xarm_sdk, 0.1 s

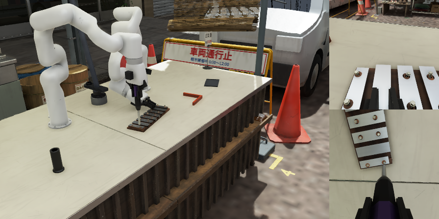R 477 -134 215, 0 0 -100, 100 3 0, 28. L 359 92 41, 90 24 -37, 26 -96 0, 13. Camera 1492 -1143 757, -58 70 -41, 78 63 -3
right.set_servo_cartesian([477.4, -134.0, 214.9, 179.9, 0.0, 91.9])
right.set_gripper_position(270)
left.set_servo_cartesian([358.8, 91.6, 41.3, 179.6, -68.0, 15.6])
left.set_gripper_position(125)

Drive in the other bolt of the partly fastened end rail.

right.set_servo_cartesian([478.5, -134.9, 215.9, 179.9, 0.0, 99.9])
right.set_gripper_position(0)
left.set_servo_cartesian([358.4, 92.5, 33.6, 179.8, -67.0, 15.1])
left.set_gripper_position(124)
